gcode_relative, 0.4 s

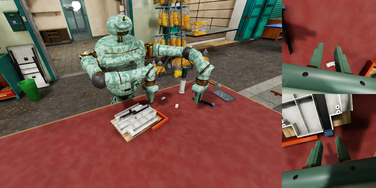R 442 72 79, 0 -1 -100, -97 -24 0, 29. L 619 319 102, 1 0 -100, 24 -97 0, 25. Base. Camera 1075 -250 598, -77 32 -55, 41 91 -5

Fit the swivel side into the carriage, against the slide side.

T2 G91 G1 X-22.0 Y65.1 Z-13.1 A0.0 B0.0 C4.6 S30.4
